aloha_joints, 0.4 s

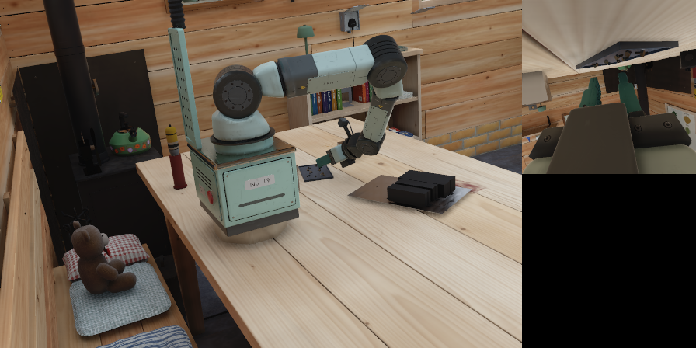R joints 18 82 38 101 37 34 33, 363 253 45, -29 85 -45, -95 -32 0, 30. Camera -417 -1296 622, 32 89 -33, 92 -37 -11
[0.319, 1.429, 0.665, 1.767, 0.643, 0.588, 0.568, 0.32]

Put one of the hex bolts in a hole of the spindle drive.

[0.311, 1.435, 0.667, 1.763, 0.645, 0.582, 0.567, 0.13]
